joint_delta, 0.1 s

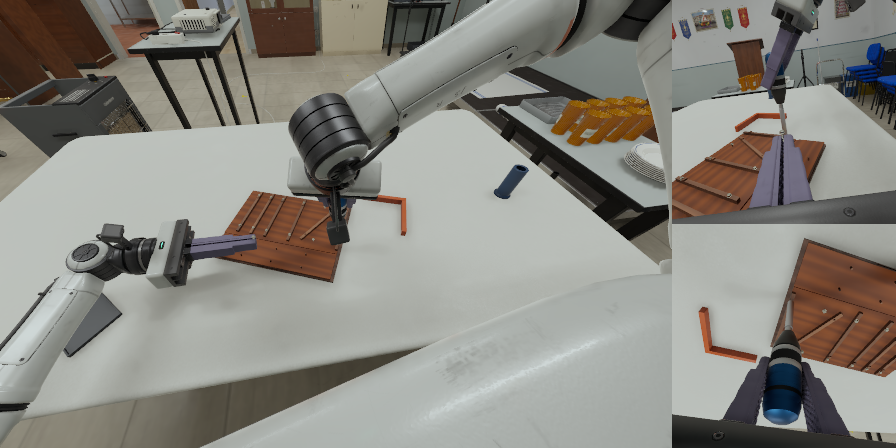R joints 122 26 -117 124 -102 81 -60, 459 -146 162, 49 -23 -84, 42 91 0, 38. L joints 31 34 -33 82 124 -74 96, 461 50 103, -9 -99 -13, -100 9 0, 2. Torso joints 287. Base. Head -20 50. Camera 142 -26 492, 60 -22 -77, -34 -94 0

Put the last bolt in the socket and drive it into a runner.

R501500501500501501500490 L498498501500501501499498 B500500500
